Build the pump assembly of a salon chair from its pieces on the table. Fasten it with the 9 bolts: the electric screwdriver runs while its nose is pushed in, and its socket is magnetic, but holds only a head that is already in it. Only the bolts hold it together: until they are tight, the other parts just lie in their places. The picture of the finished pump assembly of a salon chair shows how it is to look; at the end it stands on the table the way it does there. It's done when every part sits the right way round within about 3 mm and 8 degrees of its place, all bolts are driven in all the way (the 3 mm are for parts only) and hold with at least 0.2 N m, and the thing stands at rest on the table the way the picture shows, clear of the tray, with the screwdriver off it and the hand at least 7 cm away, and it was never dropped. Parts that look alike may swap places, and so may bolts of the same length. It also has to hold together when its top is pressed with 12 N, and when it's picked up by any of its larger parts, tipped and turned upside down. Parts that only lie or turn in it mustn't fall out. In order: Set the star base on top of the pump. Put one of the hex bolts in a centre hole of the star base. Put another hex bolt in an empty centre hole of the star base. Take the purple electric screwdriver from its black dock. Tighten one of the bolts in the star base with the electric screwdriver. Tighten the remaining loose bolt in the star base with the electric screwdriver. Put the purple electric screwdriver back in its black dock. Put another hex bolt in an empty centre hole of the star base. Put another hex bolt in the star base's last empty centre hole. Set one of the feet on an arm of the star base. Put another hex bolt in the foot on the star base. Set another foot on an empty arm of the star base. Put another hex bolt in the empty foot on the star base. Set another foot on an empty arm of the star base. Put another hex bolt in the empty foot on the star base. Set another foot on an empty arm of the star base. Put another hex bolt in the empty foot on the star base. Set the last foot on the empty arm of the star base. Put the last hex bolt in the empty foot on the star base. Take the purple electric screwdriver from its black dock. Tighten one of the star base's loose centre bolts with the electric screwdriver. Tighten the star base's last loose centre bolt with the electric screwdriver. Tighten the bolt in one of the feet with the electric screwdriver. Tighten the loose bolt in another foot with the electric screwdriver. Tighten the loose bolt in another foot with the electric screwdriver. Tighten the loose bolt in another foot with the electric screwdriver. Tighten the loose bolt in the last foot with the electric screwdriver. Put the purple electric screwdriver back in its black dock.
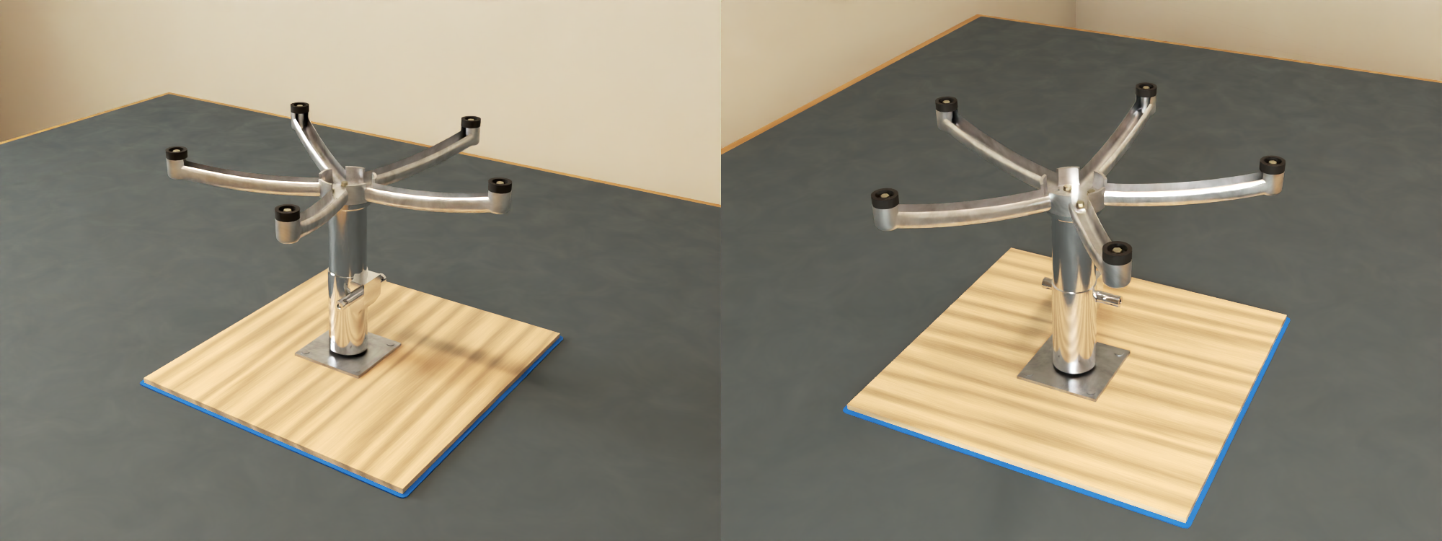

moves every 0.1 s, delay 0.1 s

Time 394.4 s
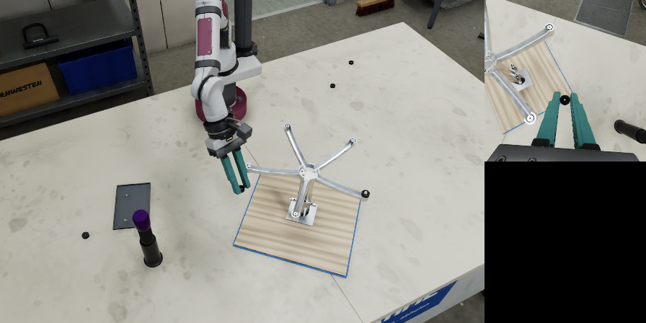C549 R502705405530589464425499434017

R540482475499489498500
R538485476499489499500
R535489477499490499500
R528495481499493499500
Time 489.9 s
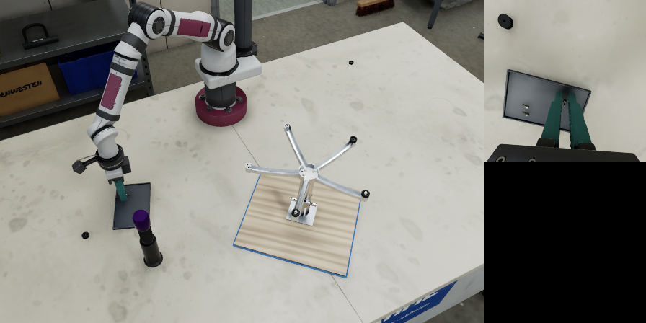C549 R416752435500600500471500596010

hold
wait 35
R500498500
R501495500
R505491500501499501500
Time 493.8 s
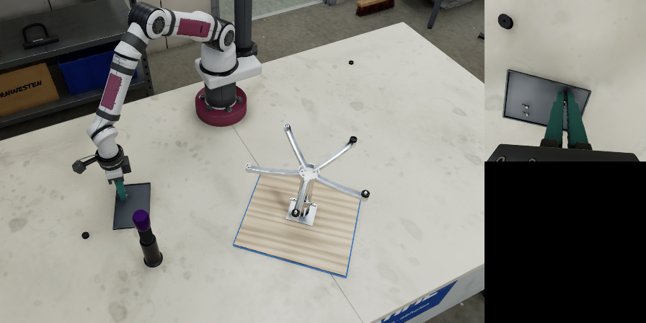C549 R416752435500600500471500596005

R510487500502498501500
R519485500505496503500
R527484500507493504500
R536484500509490506500
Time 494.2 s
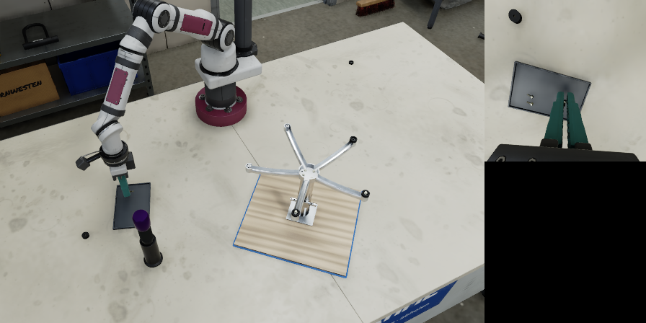C549 R421747435497600503468496595005

R542482500510489509500
R544478501510488512500
R543475501509487513500
R541473500507487514500
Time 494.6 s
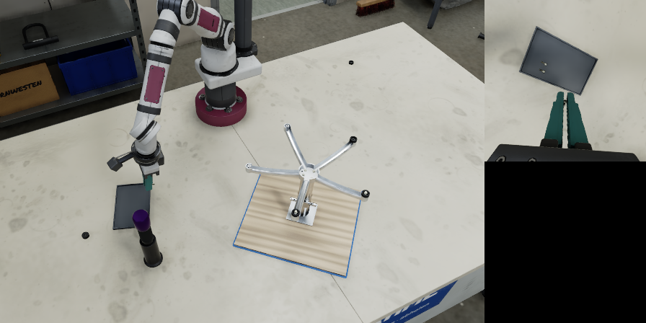C549 R438739435482597514455479587005

R539471498505486516500
R537468497502486517500
R537467496499485517500
R536467493496485516500
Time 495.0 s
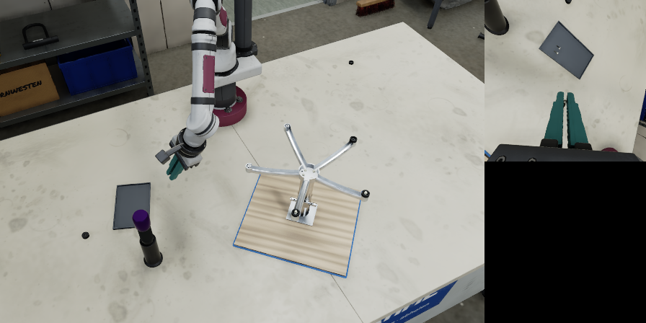C549 R455726434457589514446462575005

R535467491493485516500
R536468489491484515500
R539468488489484513500
R541469489487484511500
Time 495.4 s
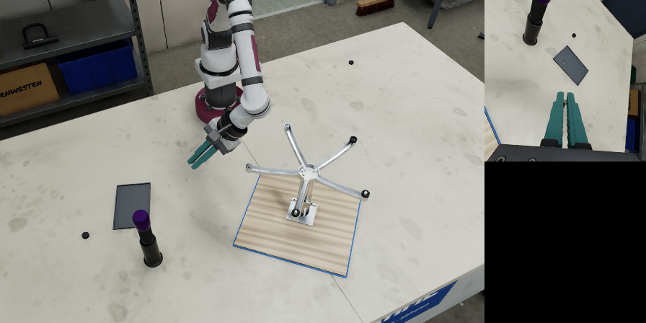C549 R470712431436576493439455565005

R543471490486483510500
R545473490486483508500
R547474492485483505500
R549478495484483503500
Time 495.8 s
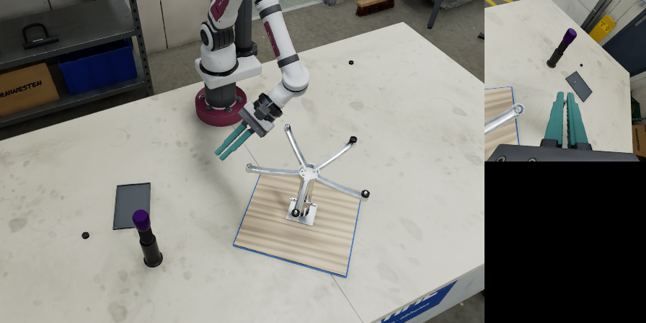C549 R488699427431562463431458558005

R551481497484482501500
R552487500485482500500
R553492503486482498500
R553497505486482497500
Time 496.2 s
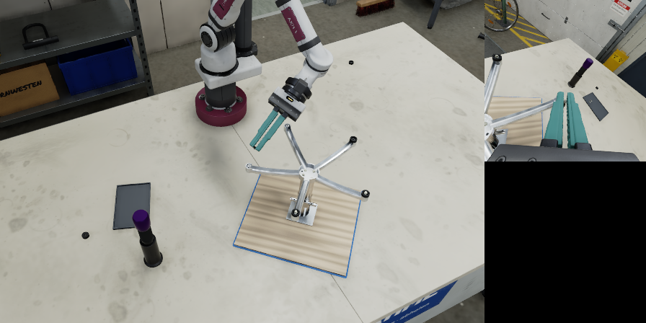C549 R510691426443548434418468548005

R553500507487482495500
R553502511488481494500
R552502515489481493500
R551503520489481492500
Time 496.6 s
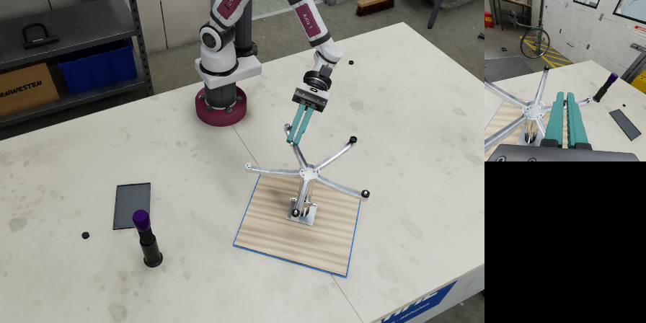C549 R532691429465536413406481530005

R550504523490482492500
R544506522493484493500
R537508519495486494500
R528509513497490495500
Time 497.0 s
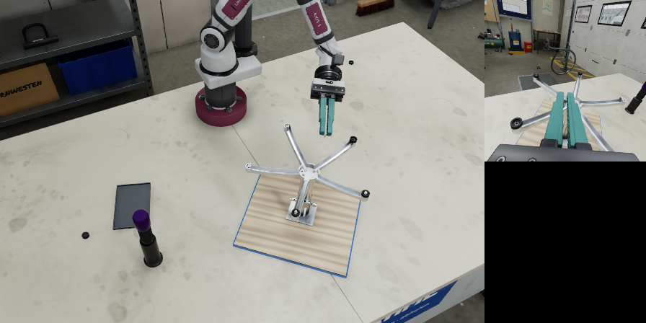C549 R552692439491525403400494507005

R520510508498494497500
R512509504
R506506501
hold
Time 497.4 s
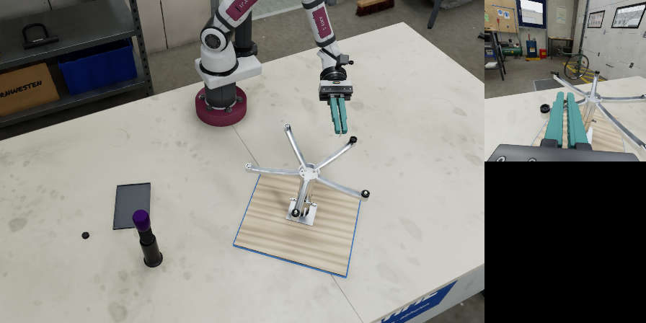C549 R561696443502521402400499498005

R501501500
hold
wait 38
R501500500
R502500500
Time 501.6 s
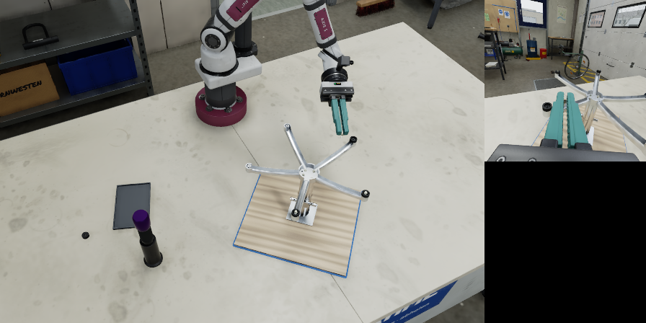C549 R562696443502521402400499498005

R505500500
R509501500
R512501501
R514501501
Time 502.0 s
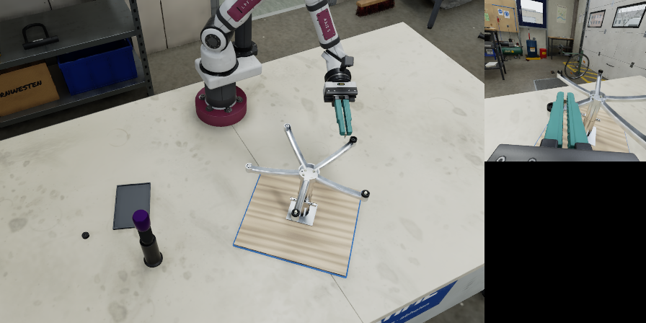C549 R565697443502521402400499498005

R513501501
R509502501
R506502500
R503502499
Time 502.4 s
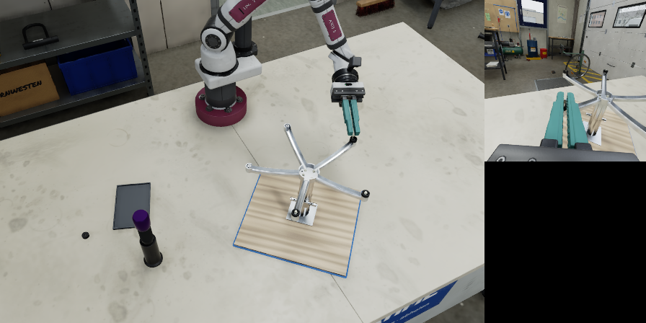C549 R569697443502521402400499498005

R501502499
R500503499
R500502498
R499501498
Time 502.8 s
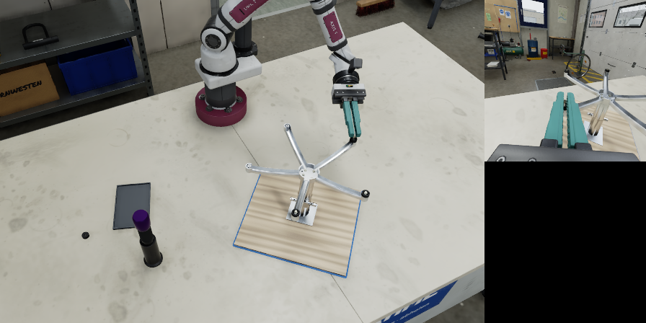C549 R570698443502521402400499498005

R499501499
hold
hold
R501500500
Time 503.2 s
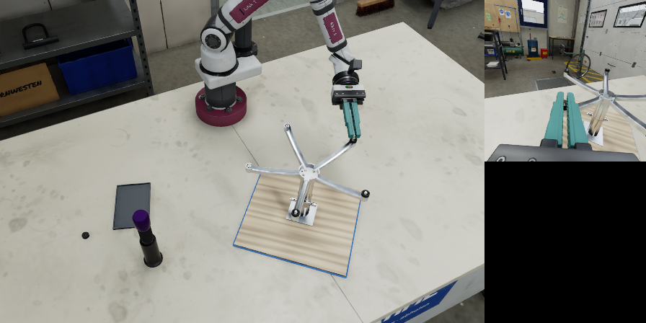C549 R570699442502521402400499498005

hold
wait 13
R500501500
hold
R499501501
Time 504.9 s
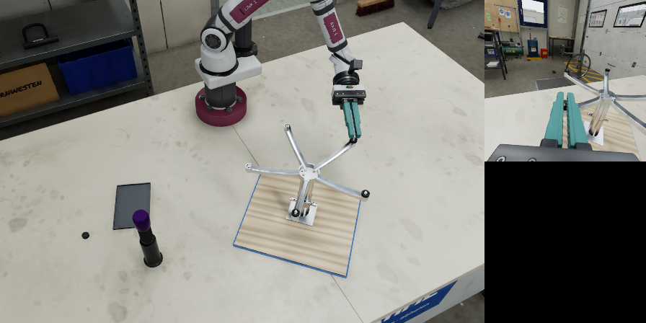C549 R570699442502521402400499498005

R499502501
R500502500
R500502500
R500502500
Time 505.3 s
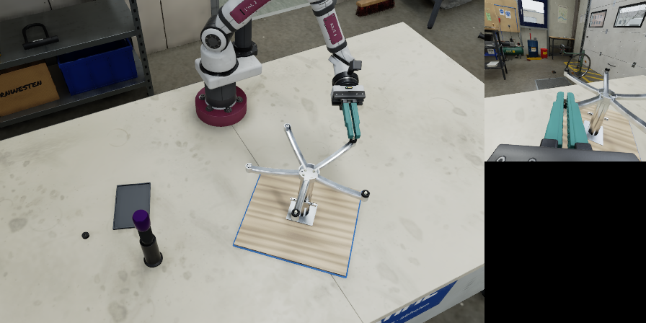C549 R570699443502521402400499498005

R500502500500500500500
hold
hold
hold
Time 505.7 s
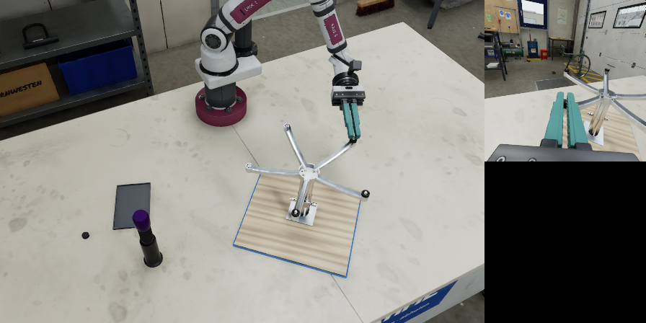C549 R570699443502520402400499498005

hold
hold
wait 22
R500502501
hold
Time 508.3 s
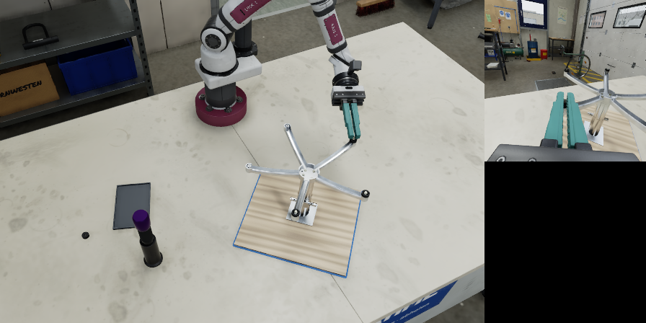C549 R570699443502520402400499498005

hold
R499501501
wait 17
R500500500500500500515
R500500500500500500505
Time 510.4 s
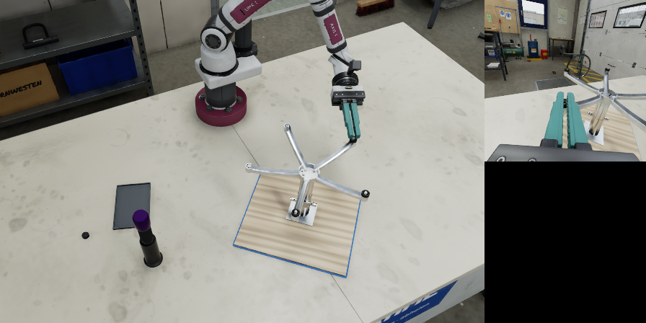C549 R570700443502520402400499498005

hold
hold
hold
hold
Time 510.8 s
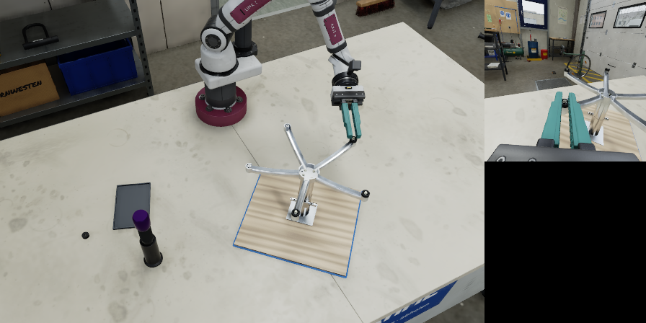C549 R570700443502520402400499498010

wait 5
R500499500
hold
R500497501
R500495502500500500504
R500494503
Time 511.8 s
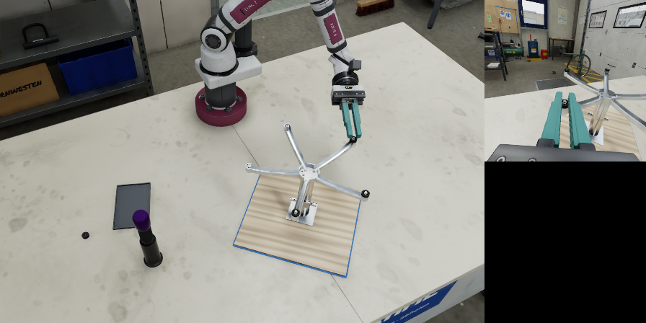C549 R570699443502520402400499498010

R500494505
R500495505
R500496503
hold
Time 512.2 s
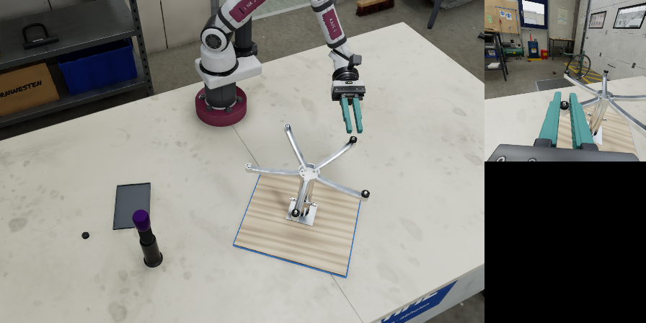C549 R570697445502521402400499497014

R500499501
hold
hold
hold
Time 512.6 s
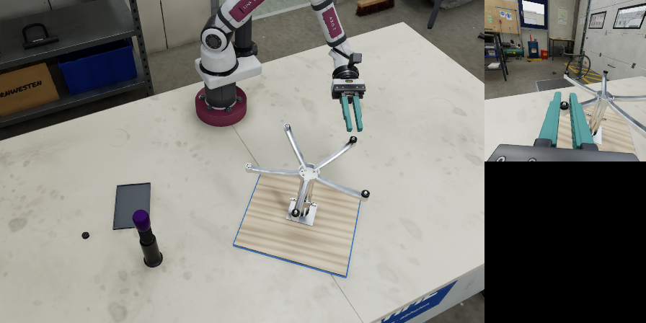C549 R570696445502520402400499497014

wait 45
R500499500
R500498501
R501497504501499501500
R503497510502498502500
R505499519503495503500
